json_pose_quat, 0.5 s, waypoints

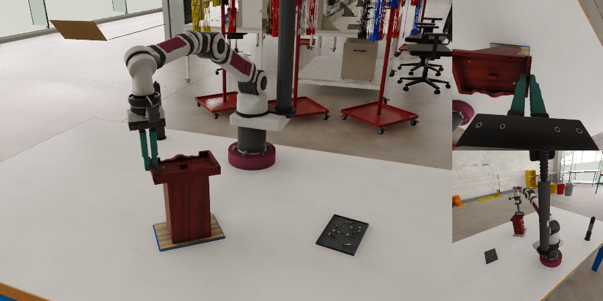R 533 -61 216, 0 0 -100, 65 -76 0, 7. Camera 1274 463 649, -83 -37 -41, -40 92 -2
{"arm": {"position": [0.533, -0.061, 0.216], "rotation": [0.000, 0.938, 0.347, 0.001], "gripper": 0.007}}

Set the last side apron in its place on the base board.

{"arm": {"position": [0.530, -0.061, 0.210], "rotation": [0.003, 0.940, 0.342, 0.001], "gripper": 0.000}}
